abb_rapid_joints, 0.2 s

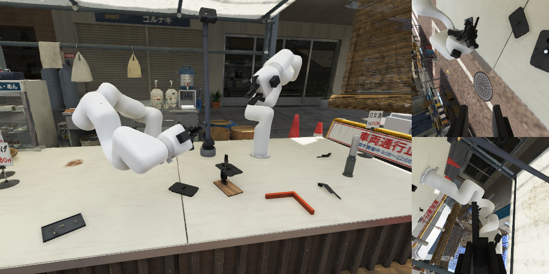R joints 131 -63 -114 95 27 105 126, 447 -156 277, -74 66 10, -29 -45 85, 15. L joints 48 -41 -19 142 24 33 -138, 421 91 409, 38 -69 -61, -29 54 -79, 28. Camera 1206 -245 491, -94 18 -29, 18 98 2
T_ROB_R: MoveAbsJ [131.0,-63.0,-113.5,94.7,27.5,105.0,125.9], vmax, fine, tool0;
T_ROB_R: g_MoveTo 15.5;
T_ROB_L: MoveAbsJ [48.5,-40.9,-19.2,142.4,23.9,33.0,-138.0], vmax, fine, tool0;
T_ROB_L: g_MoveTo 27.8;

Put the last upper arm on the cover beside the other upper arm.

T_ROB_R: MoveAbsJ [135.7,-66.6,-112.4,93.8,33.8,101.7,128.5], vmax, fine, tool0;
T_ROB_R: g_MoveTo 0.3;
T_ROB_L: MoveAbsJ [58.3,-41.6,-25.2,146.7,34.2,18.4,-143.7], vmax, fine, tool0;
